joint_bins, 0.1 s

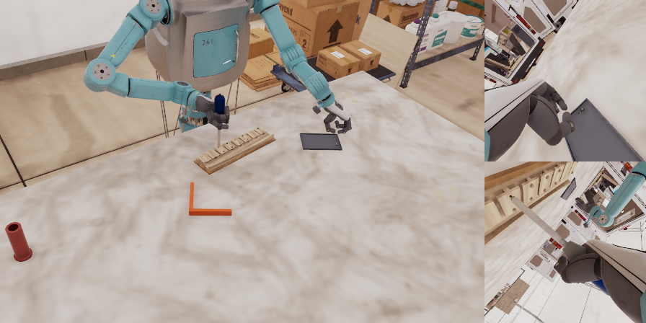R joints 54 61 -90 129 -52 -58 20, 510 -206 165, 94 -33 -3, 33 94 3, 0, tips 36 63 103, 20 35 71, 5 34 71. L joints 53 7 -31 69 -10 -96 74, 628 228 43, -1 -1 -100, -58 -81 1, 0, tips 18 -36 106, 18 -58 108, 6 -44 74. Torso joints 260. Base. Camera 1548 -922 1060, -61 47 -64, 57 82 6

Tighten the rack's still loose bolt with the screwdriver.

128 128 128 128 127 128 128 0 128 128 128 128 128 128 128 128 128 128 128 128 128 128 128 128 1 128 128 128 128 128 128 128 128 128 128 128 128 128
